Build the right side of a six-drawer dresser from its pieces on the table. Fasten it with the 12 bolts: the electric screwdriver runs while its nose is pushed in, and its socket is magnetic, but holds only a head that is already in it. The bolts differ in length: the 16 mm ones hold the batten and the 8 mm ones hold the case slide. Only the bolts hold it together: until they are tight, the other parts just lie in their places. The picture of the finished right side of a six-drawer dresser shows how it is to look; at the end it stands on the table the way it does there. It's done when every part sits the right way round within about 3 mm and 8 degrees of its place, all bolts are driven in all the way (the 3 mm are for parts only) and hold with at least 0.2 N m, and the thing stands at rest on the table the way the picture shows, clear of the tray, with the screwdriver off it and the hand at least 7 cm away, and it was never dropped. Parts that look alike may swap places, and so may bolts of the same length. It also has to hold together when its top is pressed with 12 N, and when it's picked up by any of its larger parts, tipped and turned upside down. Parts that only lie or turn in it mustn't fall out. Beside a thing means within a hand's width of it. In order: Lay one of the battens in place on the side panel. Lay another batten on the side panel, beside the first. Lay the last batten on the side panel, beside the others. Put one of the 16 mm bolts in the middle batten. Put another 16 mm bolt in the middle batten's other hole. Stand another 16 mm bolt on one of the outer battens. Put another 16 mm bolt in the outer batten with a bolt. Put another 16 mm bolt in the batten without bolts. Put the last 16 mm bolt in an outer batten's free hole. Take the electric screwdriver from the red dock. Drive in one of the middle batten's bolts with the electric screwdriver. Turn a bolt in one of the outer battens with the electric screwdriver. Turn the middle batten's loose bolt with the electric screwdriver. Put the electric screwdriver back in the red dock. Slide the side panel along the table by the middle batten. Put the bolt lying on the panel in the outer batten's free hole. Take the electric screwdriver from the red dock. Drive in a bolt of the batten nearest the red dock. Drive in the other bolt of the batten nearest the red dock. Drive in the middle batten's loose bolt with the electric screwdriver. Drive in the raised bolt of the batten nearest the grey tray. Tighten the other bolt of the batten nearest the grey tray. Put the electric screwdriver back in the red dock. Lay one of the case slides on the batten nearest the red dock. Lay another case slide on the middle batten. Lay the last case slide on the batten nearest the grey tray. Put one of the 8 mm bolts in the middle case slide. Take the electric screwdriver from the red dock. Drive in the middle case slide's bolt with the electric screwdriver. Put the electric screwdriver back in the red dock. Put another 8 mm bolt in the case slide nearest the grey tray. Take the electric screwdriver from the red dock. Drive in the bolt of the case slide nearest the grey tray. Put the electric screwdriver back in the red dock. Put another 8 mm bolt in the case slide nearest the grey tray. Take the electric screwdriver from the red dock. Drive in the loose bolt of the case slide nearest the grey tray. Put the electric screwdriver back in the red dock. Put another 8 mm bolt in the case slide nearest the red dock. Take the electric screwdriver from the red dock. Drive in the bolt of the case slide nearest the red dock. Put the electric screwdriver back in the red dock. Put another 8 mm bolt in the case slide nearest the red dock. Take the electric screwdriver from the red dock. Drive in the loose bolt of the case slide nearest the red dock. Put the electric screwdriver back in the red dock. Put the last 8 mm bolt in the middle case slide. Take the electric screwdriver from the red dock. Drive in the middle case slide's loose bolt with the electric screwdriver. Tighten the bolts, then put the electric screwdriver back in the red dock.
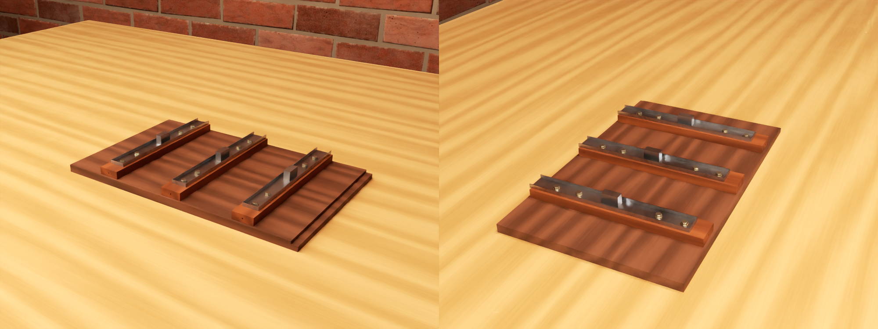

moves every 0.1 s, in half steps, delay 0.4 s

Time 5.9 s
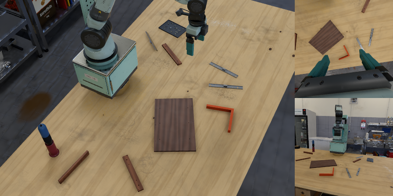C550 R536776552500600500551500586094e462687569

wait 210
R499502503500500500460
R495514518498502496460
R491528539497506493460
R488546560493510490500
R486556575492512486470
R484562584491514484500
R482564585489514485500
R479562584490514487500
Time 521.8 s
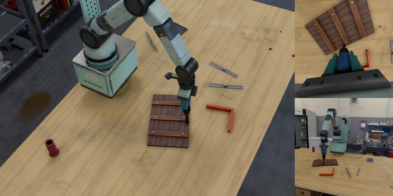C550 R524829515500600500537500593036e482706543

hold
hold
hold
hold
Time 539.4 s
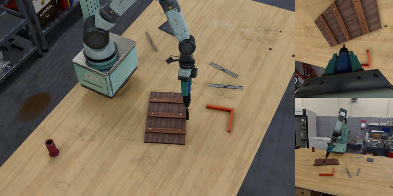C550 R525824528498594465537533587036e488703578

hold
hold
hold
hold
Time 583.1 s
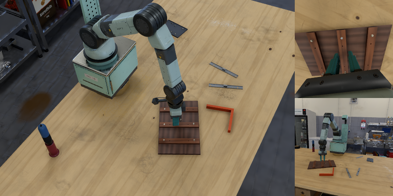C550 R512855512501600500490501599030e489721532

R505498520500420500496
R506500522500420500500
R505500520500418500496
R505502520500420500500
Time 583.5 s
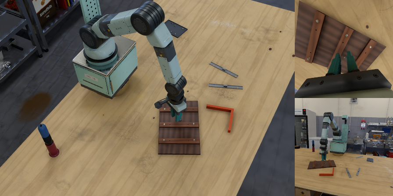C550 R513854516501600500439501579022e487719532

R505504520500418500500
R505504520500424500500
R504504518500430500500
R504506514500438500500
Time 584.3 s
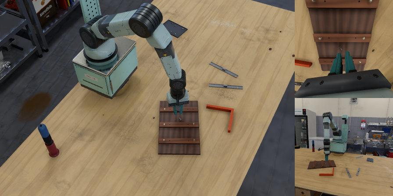C550 R515854524500600500402501480014e486720529

hold
hold
hold
hold
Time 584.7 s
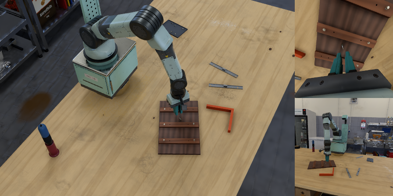C550 R515857526500600500410500457014e486721528

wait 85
R502506495500500500497
R503514488
R504518485500500500507
R504518489
R504516494
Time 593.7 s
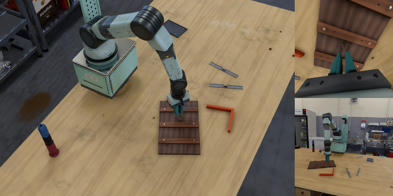C550 R515857526500600500410501457014e487722528

R504516498
R500514500
hold
hold
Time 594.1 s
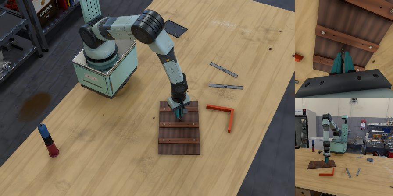C550 R516860523500600501410500457011e487725526

hold
hold
hold
hold
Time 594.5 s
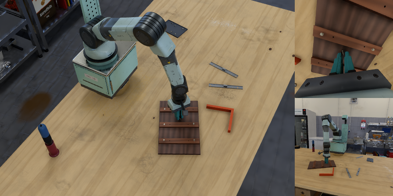C550 R516863523500600500410501457011e489727526

R503502501
R503504501500502500497
R500504500500502500507
hold
R497500499500500500507
hold
R500500500
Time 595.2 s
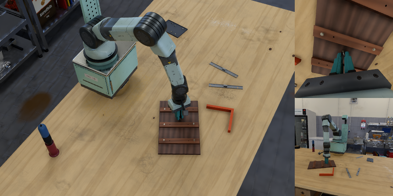C550 R516863523500600500410501457011e489728526

R502500499500500500497
hold
R500500500
hold
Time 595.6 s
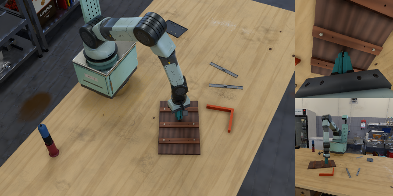C550 R516863523500600500410501457005e489728526

hold
R500500500500500500507
hold
hold
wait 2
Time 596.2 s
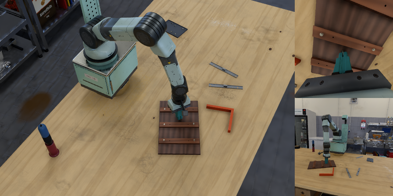C550 R516863523500600500410501457002e489728526

hold
hold
hold
hold
R500498500
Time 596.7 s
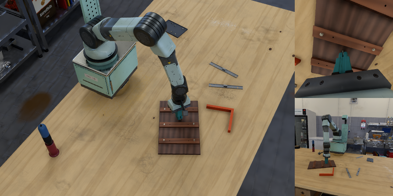C550 R516863523500600500410501457002e489728526

R500486500
R500472500500504500500
R503476501500520500500
R503490501500540500500
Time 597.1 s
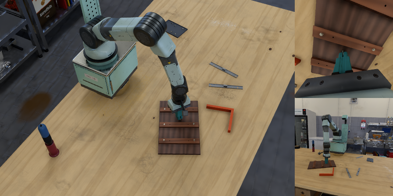C550 R516863523500600500410501457002e489728526

R505498502500556500500
R507500501500566500500
R507500501500570500500
R506500499500572500500
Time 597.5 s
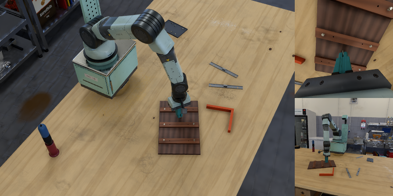C550 R516859523500600500406501466002e487725526

R506500499500572500500
R504500500500570500500
R504500500500572500500
R507500501500572500500
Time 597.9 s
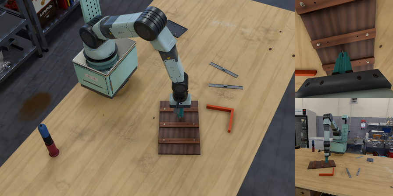C550 R518859524501600500401501512002e490724530

R506500499500568500500
R505500502500566500500e516502526
R504500500500558500500
R505500502500552500500
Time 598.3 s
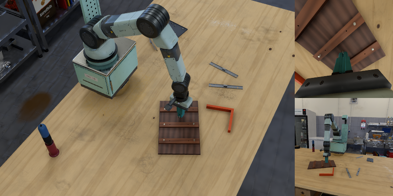C550 R519859523501600500420501560002e492724533

R504500500500542500500
R502500499500532500500
R502506499500518500500
R500514500501510502500
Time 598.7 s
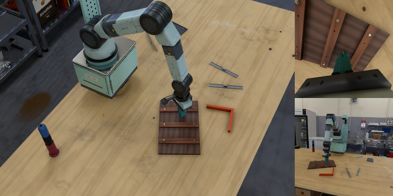C550 R520859523501600500454501589002e495724538

R501520502
R500520500
R500512500
hold
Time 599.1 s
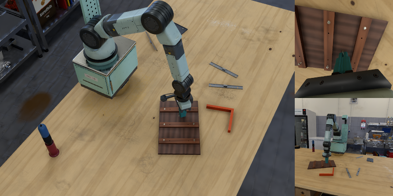C550 R521860523501600500472501596002e496725539

hold
R500500500
hold
hold
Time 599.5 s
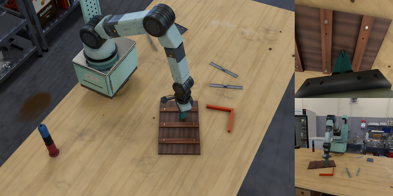C550 R521863523500600500473500596002e498728539

hold
R500500500500500500514
R500500500500500500508
hold
R500500500500500500497
R500494500
R500480500
R504472500499500498497
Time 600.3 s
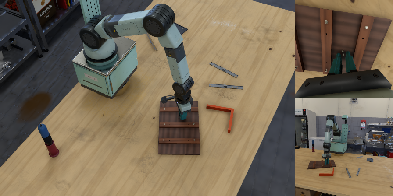C550 R521863523500600500473500596010e498728539

R512478503
R513488505
hold
R503498501
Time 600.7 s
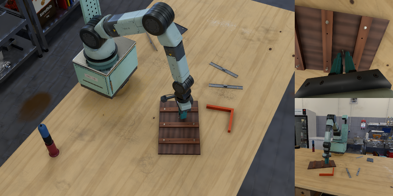C550 R521860523500600500473500596013e497726539

hold
hold
hold
hold
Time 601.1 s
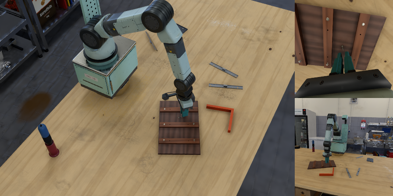C550 R523858524501600500473501596010e497724541

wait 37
R489502496
R472506491501502502500
R459506488
R457508487500502500500
R465508492500502500500
R475512494
R486514498
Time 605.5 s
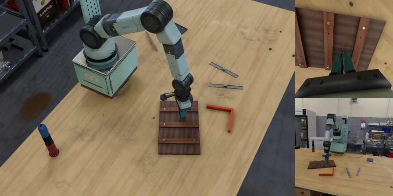C550 R520859523500600500474500597010e496724540

R495516498
R500510500
hold
hold
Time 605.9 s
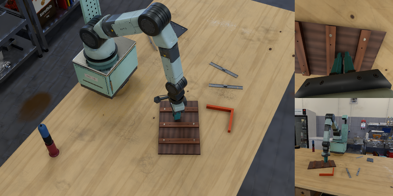C550 R513861521500600500475500597010e494724536

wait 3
R498502501
R498504501
R500506500
hold
R500500500
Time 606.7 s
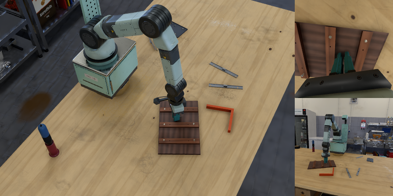C550 R513862521500600500475500597010e494726535

hold
hold
hold
R500500500500500500503
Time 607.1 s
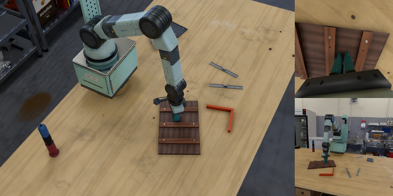C550 R513863521500600500475500597010e494726534

hold
hold
R500500500500500500497
hold
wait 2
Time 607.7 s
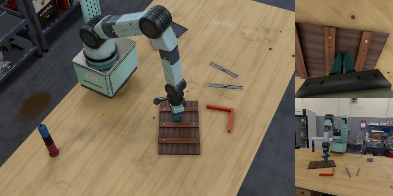C550 R513863521500600500475500597013e494726534

hold
hold
hold
hold
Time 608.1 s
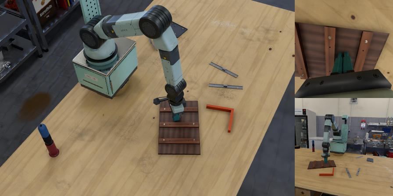C550 R513863521500600500475500597006e494726534

hold
hold
hold
hold
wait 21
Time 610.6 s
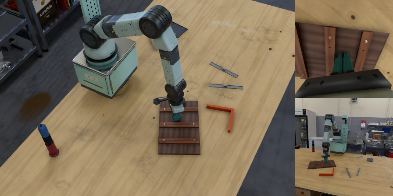C550 R513863521500600500475500597006e494726534

hold
hold
hold
hold
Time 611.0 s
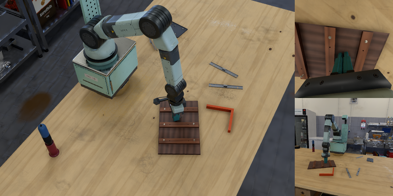C550 R513863521500600500475500597006e494726534

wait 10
R500500500500500500497
hold
hold
hold
hold
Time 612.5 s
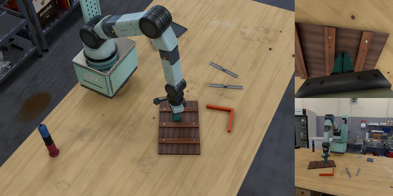C550 R513863521500600500475500597006e494726534

hold
hold
hold
hold
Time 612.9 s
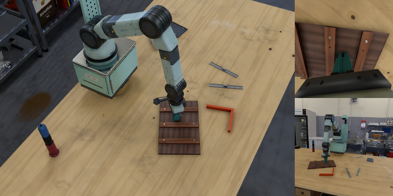C550 R513863521500600500475500597005e494726534

hold
hold
hold
hold
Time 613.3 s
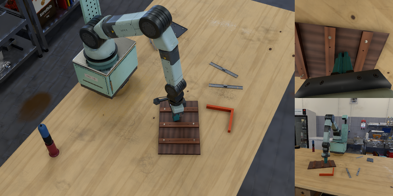C550 R513863521500600500475500597005e494726534

hold
hold
hold
hold
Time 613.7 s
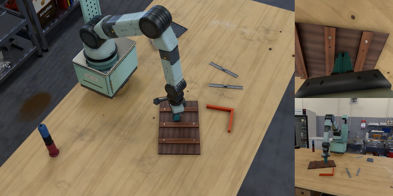C550 R513863521500600500475500597005e494726534

hold
hold
hold
hold
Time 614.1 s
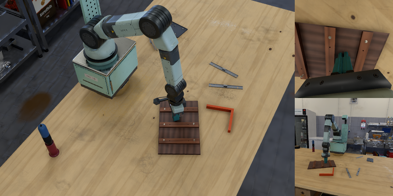C550 R513863521500600500475500597005e494726534

hold
hold
hold
hold
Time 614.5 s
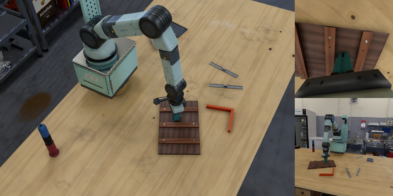C550 R513863521500600500475500597005e494726534

hold
hold
hold
hold
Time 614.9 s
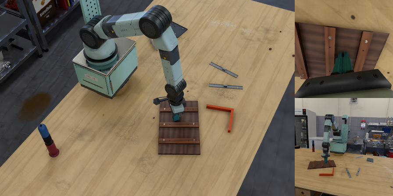C550 R513863521500600500475500597005e494726534

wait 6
R500488500
R502470499499500503500
R510462502494494516500
R519466509489486538500
R529474515482480557500
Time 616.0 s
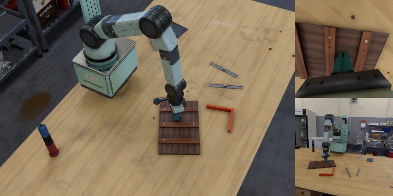C550 R513863521500600500475500597005e494726534

R536474516473476567500
R539474517466472570500
R542476520463472572500
R540478521459472569500
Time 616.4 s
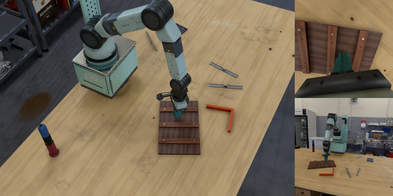C550 R515857522488599496471500596005e498724545

R539478524456472568500
R537480523457472564500
R534482522457476559500
R527494516462480546500
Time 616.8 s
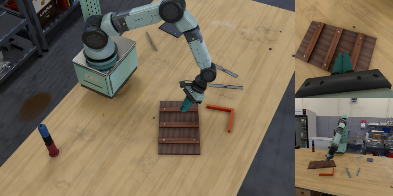C550 R522852526447580472454500589005e513741572

R519510513469484534500
R510522508481490522500
R503528503492496510500
R499522498
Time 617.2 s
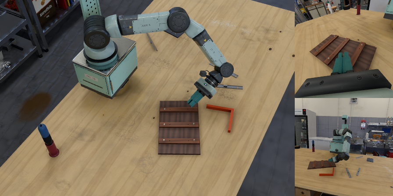C550 R530848530427538443438500579004e518769586

R499512498
hold
hold
hold
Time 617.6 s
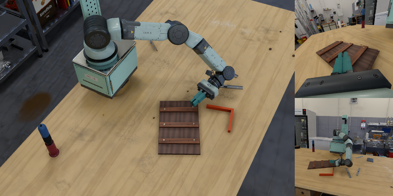C550 R533851532428516433432500574004e516787588

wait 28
R501502502
R503506503
R503508501
hold
R500504500
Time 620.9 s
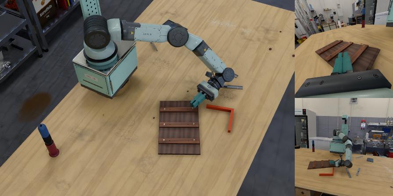C550 R533853532428516433432500574004e516789587

R500504500
R500506500
R502506499
R500506500
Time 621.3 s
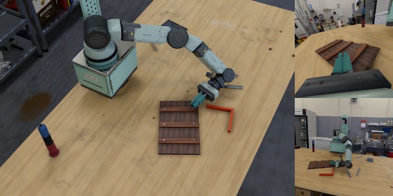C550 R533854532427516433432500574004e516791587

R500506500
hold
hold
hold
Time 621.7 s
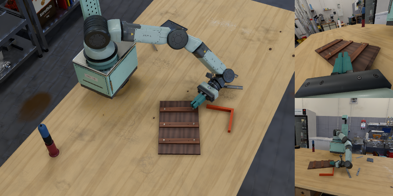C550 R533855532428516433432500574004e516792586

hold
hold
hold
hold
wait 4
